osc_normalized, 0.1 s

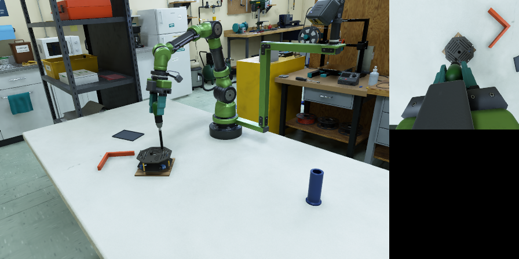R 427 57 249, 25 4 -97, 13 -99 0, 36. Camera 946 965 590, -56 -73 -38, -77 63 -6

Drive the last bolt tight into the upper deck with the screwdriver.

[0.000, 0.000, 0.000, 0.000, 0.000, 0.000, 0.99]
